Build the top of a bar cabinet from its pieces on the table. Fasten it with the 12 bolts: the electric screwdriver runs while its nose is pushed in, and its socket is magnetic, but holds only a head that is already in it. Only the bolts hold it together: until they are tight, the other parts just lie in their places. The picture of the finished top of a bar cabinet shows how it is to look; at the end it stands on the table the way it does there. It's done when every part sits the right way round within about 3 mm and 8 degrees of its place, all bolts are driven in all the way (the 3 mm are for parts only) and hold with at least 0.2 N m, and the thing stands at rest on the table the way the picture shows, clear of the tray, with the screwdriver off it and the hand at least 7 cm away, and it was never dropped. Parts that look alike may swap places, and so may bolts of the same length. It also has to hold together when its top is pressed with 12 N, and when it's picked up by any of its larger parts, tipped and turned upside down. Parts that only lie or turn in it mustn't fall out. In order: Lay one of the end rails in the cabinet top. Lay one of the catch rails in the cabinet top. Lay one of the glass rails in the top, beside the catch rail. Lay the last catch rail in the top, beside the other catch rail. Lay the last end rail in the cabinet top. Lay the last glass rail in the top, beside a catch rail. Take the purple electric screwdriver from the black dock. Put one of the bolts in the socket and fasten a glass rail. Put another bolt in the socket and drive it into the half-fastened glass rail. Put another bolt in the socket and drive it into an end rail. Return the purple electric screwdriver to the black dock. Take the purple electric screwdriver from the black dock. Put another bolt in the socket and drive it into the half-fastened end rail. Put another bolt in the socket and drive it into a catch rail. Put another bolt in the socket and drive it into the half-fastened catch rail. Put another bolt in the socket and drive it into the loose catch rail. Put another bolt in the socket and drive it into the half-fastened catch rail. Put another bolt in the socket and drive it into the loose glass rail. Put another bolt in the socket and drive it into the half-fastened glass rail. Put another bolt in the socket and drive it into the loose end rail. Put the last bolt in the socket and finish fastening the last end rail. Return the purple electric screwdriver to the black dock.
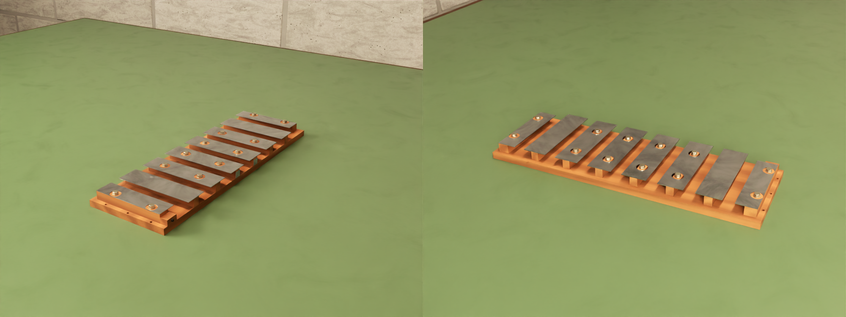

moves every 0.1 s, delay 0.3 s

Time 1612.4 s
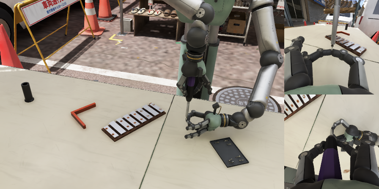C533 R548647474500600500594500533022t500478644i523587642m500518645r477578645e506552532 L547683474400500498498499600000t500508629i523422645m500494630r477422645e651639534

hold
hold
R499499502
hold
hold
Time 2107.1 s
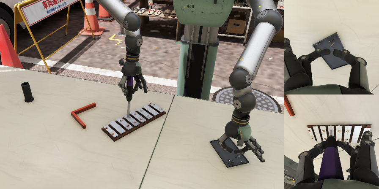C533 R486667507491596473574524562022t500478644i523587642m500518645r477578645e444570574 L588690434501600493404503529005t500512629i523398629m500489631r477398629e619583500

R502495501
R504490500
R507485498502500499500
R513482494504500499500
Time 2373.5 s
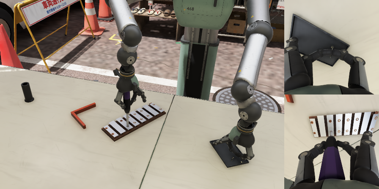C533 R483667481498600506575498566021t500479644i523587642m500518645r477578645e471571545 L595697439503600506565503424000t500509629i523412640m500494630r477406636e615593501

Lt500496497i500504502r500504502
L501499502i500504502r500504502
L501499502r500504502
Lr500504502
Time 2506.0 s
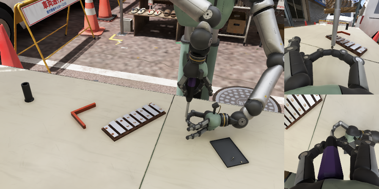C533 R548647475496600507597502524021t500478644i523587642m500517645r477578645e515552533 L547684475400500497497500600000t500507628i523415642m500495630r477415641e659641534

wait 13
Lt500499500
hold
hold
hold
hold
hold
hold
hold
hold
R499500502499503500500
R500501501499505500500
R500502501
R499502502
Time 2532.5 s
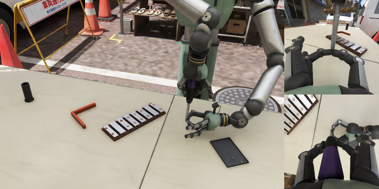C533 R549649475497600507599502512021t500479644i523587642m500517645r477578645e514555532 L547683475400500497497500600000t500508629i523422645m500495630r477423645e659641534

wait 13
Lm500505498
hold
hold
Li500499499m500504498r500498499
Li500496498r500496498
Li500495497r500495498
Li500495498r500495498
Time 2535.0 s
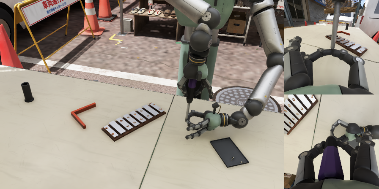C533 R549648475497600507599502512021t500479644i523587642m500517645r477578645e514555532 L547684475400500497497500600000t500508629i523416642m500495631r477416642e659641534

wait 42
R499498502
R499497501
R498496501500499500500
R498496501500495500500
R498496501500492499500
R498497502500491499500
R497498502500492499500
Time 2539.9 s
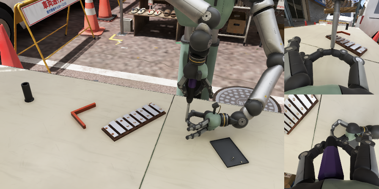C533 R549648475497600507599502513021t500479644i523587642m500517645r477578645e514554532 L547684475400500497497500600000t500508629i523415641m500495631r477416642e659641534

R498498502
R499498502500499500500
hold
hold
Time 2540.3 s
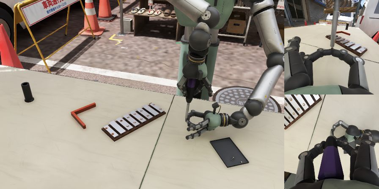C533 R548648475498600507597501525021t500479644i523587642m500517645r477578645e514553532 L547684475400500497497500600000t500508629i523415641m500495631r477416642e659641534

hold
hold
hold
hold
hold
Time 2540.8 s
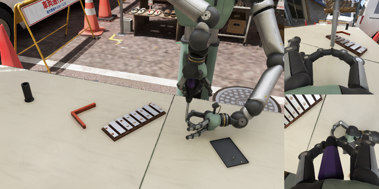C533 R548647475497600507597501526021t500479644i523587642m500517645r477578645e514553532 L547684475400500497497500600000t500508629i523415641m500495631r477416642e659641534

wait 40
R500500502
R500501502
R499502503
R498502503
R499501502
hold
hold
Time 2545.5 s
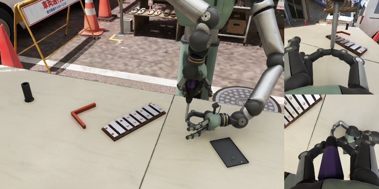C533 R548649475497600507597501526021t500479644i523587642m500517645r477578645e514554532 L547684475400500497497500600000t500508629i523415641m500495631r477416642e659641534

hold
hold
hold
hold
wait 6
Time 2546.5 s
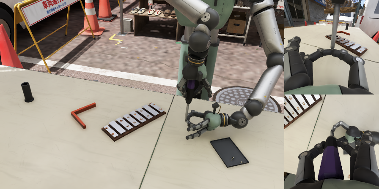C533 R548649475497600507597501526021t500479644i523587642m500517645r477578645e514554532 L547684475400500497497500600000t500508629i523415641m500495631r477416642e659641534

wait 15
R499499502
R499497502
R499496502
hold
hold
hold
hold
hold
hold
hold
hold
hold
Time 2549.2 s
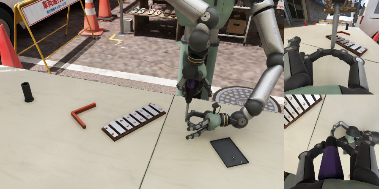C533 R548648475497600507597501526021t500479644i523587642m500517645r477578645e514554532 L547684475400500497497500600000t500508629i523415641m500495631r477416642e659641534

hold
R499497502
hold
R499497502500503500500
R499497502500507500500
R500498501500509501500
R500498501500509501500
R500499502500506500500
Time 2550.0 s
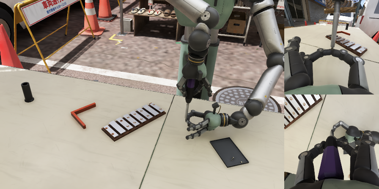C533 R548648475498600507597501524021t500479644i523587642m500517645r477578645e513554532 L547684475400500497497500600000t500508629i523415641m500495631r477416642e659641534

R499499502
hold
hold
hold
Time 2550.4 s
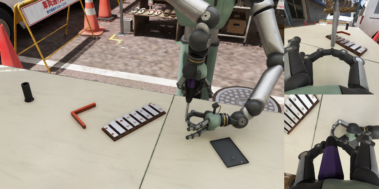C533 R548648475498600508599501512021t500479644i523587642m500517645r477578645e514555532 L547684475400500497497499600000t500508629i523415641m500495631r477416642e659641534

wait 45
R500499502
R500500502
R499502502
R499502502
hold
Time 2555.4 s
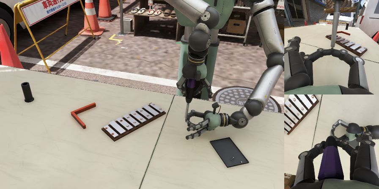C533 R548648475498600508599501512021t500479644i523587642m500517645r477578645e514555532 L547684475400500497497500600000t500508629i523415641m500495631r477416642e659641534

hold
R499499502
hold
hold
hold
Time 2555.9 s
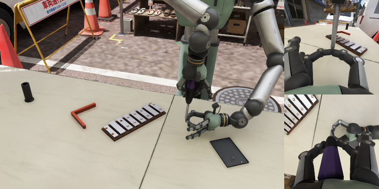C533 R548649475498600508599501512021t500479644i523587642m500517645r477578645e514555532 L547684475400500497497500600000t500508629i523415641m500495631r477416642e659641534

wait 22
R499498501
R500497501e505498500
R500497502
hold
Rm500466480
Lm500504497
hold
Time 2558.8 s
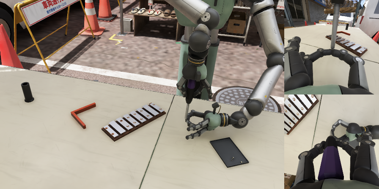C533 R548649475498600508599501512021t500479644i523587642m500517645r477578645e514554532 L547683475400500497497500600000t500508629i523415641m500495631r477416642e659641533

hold
hold
Lt500497498
hold
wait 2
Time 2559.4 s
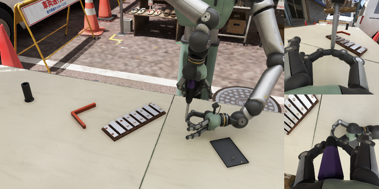C533 R548649475498600508599501512021t500479644i523587642m500517645r477578645e514554532 L547684475400500497497500600000t500508629i523415641m500494630r477416642e659641534

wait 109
R499497502
R499496502
R498495502500499499500
R497493502499498497500
R493492503498497494500
R489492504497496492500
R486493505497495489500
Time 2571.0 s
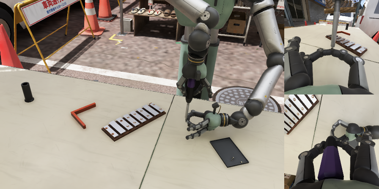C533 R548647475500600508599499514021t500479644i523587642m500517645r477578645e512553533 L547684475400500497497499600000t500508629i523415641m500494630r477416642e659641534

R484494506496494485500
R483496507494493483500
R481497507494492483500
R483498506494491483500
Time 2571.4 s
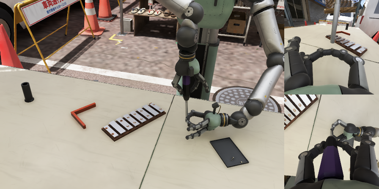C533 R543645476516599504596484521021t500479644i523587642m500517645r477578645e494553536 L547684475400500497497500600000t500508629i523415641m500494630r477416642e659641534

R485500504494491482500
R486502503494492482500
R486503503494492483500
R487505502494492483500
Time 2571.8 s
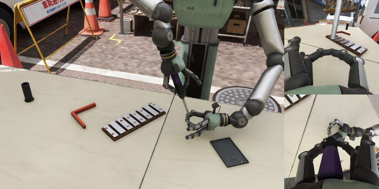C533 R536645478541591499585462536021t500478644i523587642m500517645r477578645e473559545 L547683475400500497497500600000t500508629i523415641m500494630r477416642e659641534

R489506501494492482500
R490507500494492482500
R492508499494492483500
R494510499494492483500
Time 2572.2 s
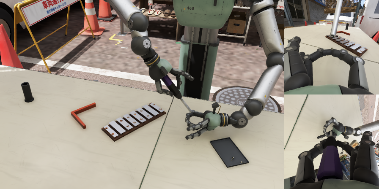C533 R531647478564577498567445549021t500478644i523587642m500517645r477578645e462568552 L547684475400500497497500600000t500508629i523415641m500494630r477416642e659641534

R497510499494493484500
R498510499494494485500
R498507498495495488500
R498505499496496491500
